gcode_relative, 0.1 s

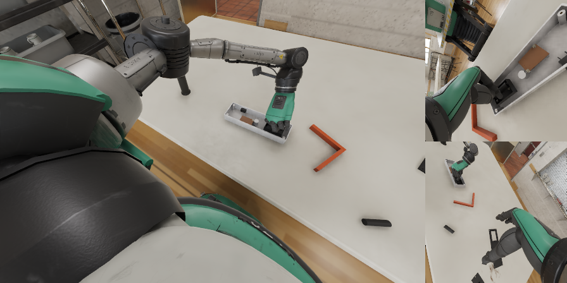R 404 -408 316, 0 0 -100, 76 65 0, 96, tips 15 -12 123, 21 102 125, 4 106 125, -13 106 121, -28 104 102. L 483 54 38, 15 -31 -94, 99 3 15, 0, tips 8 -56 118, 20 -34 118, 6 -48 66, -11 -42 56, -22 -42 51. Base. Head 35 54. Camera 122 42 493, 35 34 -87, 57 -82 -9

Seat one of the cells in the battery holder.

T2 G91 G1 X-0.6 Y-0.2 Z-1.1 A0.0 B0.0 C0.0 S0.1
